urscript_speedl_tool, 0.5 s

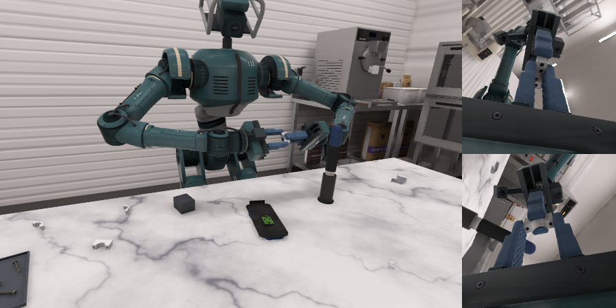R 163 197 786, 92 0 40, -28 -70 65, 35. L 184 197 795, -92 0 -40, 28 -71 -65, 10. Base. Camera 373, 1 31 95, 100 -4 0

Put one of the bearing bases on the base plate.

speedl(in_tool([0.000, 0.000, 0.000, 0.00, 0.00, 0.00]), a=5) # right
rq_move(254) # right
speedl(in_tool([0.000, 0.000, 0.000, 0.00, 0.00, 0.00]), a=5) # left
rq_move(201) # left
set_base([0.000, 0.000, 0.000])
